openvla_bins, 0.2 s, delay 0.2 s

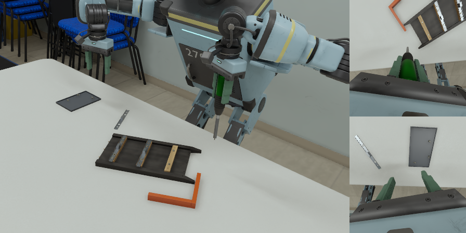R -293 -184 1391, -8 86 50, -92 -26 30, 70. L 128 -57 1016, -8 86 50, -52 -46 71, 31. Base. Camera 1461, 8 -86 -50

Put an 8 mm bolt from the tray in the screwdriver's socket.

128 128 128 128 128 128 162 128 128 128 128 128 128 0 128 128 128
